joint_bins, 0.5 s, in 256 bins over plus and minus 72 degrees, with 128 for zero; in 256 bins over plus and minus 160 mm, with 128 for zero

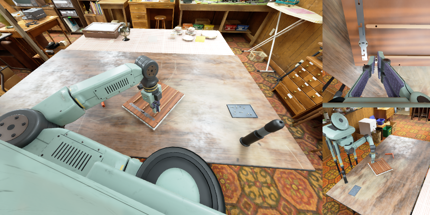R joints -96 98 82 128 72 90 -104, 538 163 823, -3 -11 -99, 95 -33 0, 6. Torso joints 578. Base. Head 19 53. Camera 226 24 1298, 56 19 -80, 32 -95 0

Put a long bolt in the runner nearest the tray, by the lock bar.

130 127 130 125 126 130 130 0 128 128 128 128 128 128
